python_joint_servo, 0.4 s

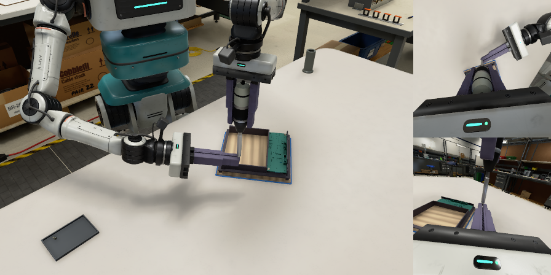R joints 35 27 -56 81 -57 23 -82, 567 48 114, 43 89 -16, 90 -44 0, 2. L joints 91 8 -74 57 82 -103 0, 572 58 241, 1 -1 -100, -75 -66 0, 37. Torso joints 358. Base. Camera 1157 -319 718, -71 35 -61, 45 89 -1
right.servo_j([0.613, 0.472, -0.969, 1.419, -1.003, 0.402, -1.433])
right.gripper.move(0.002)
left.servo_j([1.585, 0.137, -1.300, 0.995, 1.427, -1.798, -0.005])
left.gripper.move(0.037)
torso.move(0.358)
base.move(0.000, 0.000, 0.000)

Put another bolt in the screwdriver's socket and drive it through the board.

right.servo_j([0.610, 0.466, -0.961, 1.414, -0.999, 0.407, -1.442])
right.gripper.move(0.000)
left.servo_j([1.583, 0.138, -1.301, 0.998, 1.426, -1.797, -0.004])
left.gripper.move(0.020)
